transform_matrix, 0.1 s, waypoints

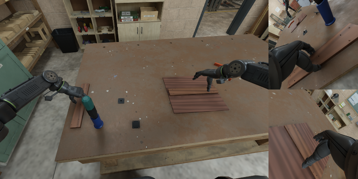R 542 -431 103, 0 0 -100, 94 35 0, 81, tips 13 -10 103, 18 89 104, 3 90 105, -11 90 102, -24 88 86. L 565 244 14, 0 0 -100, 3 100 0, 42, tips 13 -11 105, 20 -64 105, 5 -66 105, -8 -34 50, -17 -33 45. Base. Camera 131 -10 586, 65 -8 -76, -12 -99 0
right matrix: -0.345 0.939 0.002 0.542 0.939 0.345 0.004 -0.431 0.003 0.003 -1.000 0.103; gripper: 0.081; thumb: 0.013 -0.010 0.103; index: 0.018 0.089 0.104; middle: 0.003 0.090 0.105; ring: -0.011 0.090 0.102; little: -0.024 0.088 0.086
left matrix: -1.000 0.032 0.001 0.565 0.032 1.000 0.001 0.244 -0.001 0.001 -1.000 0.014; gripper: 0.042; thumb: 0.013 -0.011 0.105; index: 0.020 -0.064 0.105; middle: 0.005 -0.066 0.105; ring: -0.008 -0.034 0.050; little: -0.017 -0.033 0.045
base: 0.000 0.000 0.000

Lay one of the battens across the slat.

right matrix: -0.335 0.942 0.002 0.542 0.942 0.335 0.002 -0.431 0.001 0.002 -1.000 0.103
left matrix: -1.000 0.030 -0.005 0.566 0.030 1.000 -0.004 0.244 0.005 -0.005 -1.000 0.015; gripper: 0.027; thumb: 0.015 -0.043 0.096; index: 0.019 -0.048 0.101; middle: 0.005 -0.048 0.100; ring: -0.008 -0.035 0.048; little: -0.017 -0.033 0.044
base: 0.000 0.001 0.000
